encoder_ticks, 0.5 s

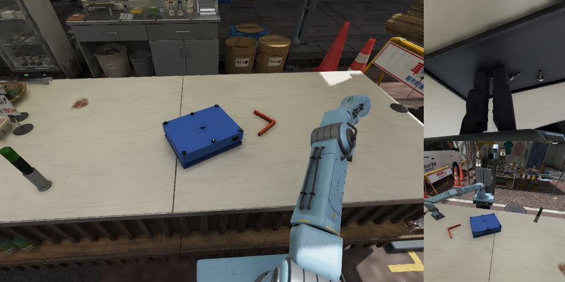R joints 26 80 -45 34 11 104 139, 616 -402 17, -14 11 -98, -66 -75 1, 6. Torso joints 459. Base. Camera 20 180 688, 69 -4 -72, -6 -100 0
2338,2954,1538,2432,2179,3230,3633,6,459,0,0,2048

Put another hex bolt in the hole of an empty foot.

2318,2929,1538,2477,2186,3201,3625,0,459,0,0,2048
